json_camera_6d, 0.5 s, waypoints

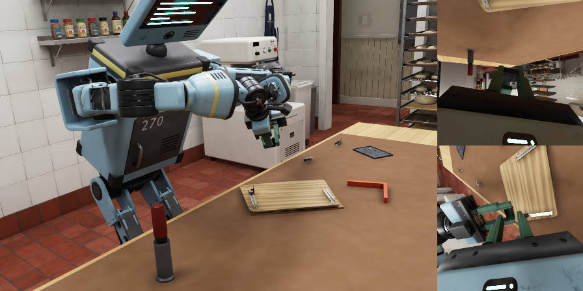R 154 -23 1277, 32 58 75, 1 79 -61, 29. L 165 -9 1303, 1 79 -62, 95 -20 -25, 28. Base. Camera 1352, -6 -96 -29
{"right": {"position": [0.154, -0.023, 1.277], "rotation": [0.946, -0.204, -0.253, 0.007, 0.792, -0.611], "gripper": 0.029}, "left": {"position": [0.165, -0.009, 1.303], "rotation": [0.323, 0.580, 0.747, 0.946, -0.205, -0.250], "gripper": 0.028}, "base": [0.000, 0.000, 0.000]}

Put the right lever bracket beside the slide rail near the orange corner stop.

{"right": {"position": [0.163, -0.009, 1.296], "rotation": [0.945, -0.204, -0.254, 0.007, 0.792, -0.611], "gripper": 0.029}, "left": {"position": [0.165, -0.009, 1.303], "rotation": [0.323, 0.580, 0.747, 0.946, -0.205, -0.250], "gripper": 0.000}, "base": [0.000, 0.000, 0.000]}
